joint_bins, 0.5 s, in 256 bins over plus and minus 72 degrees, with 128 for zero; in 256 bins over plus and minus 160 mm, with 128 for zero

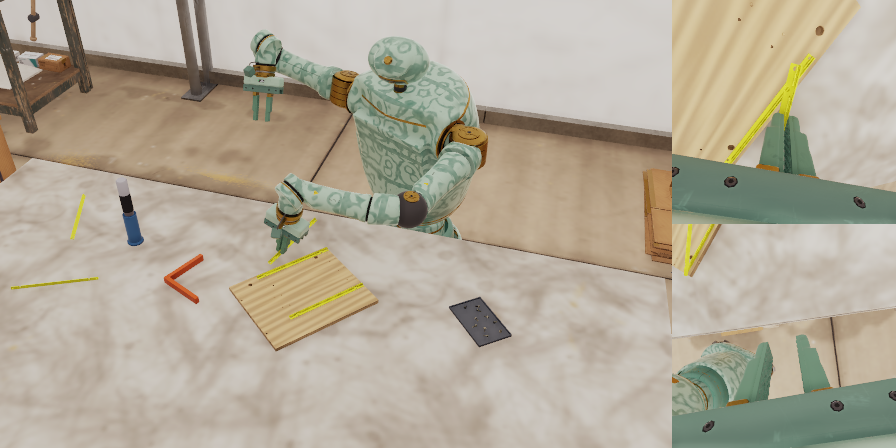R joints 118 83 -61 131 -107 115 -19, 416 -306 275, 34 25 -91, 57 -82 -1, 26. L joints 102 17 -82 74 119 -100 -77, 626 40 94, 6 -22 -97, 27 -94 23, 3. Torso joints 175. Base. Camera 1439 1148 1240, -53 -58 -61, -74 67 0

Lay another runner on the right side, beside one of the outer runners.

128 128 128 128 128 128 128 61 124 115 127 101 125 110 82 7 128 128 128 128
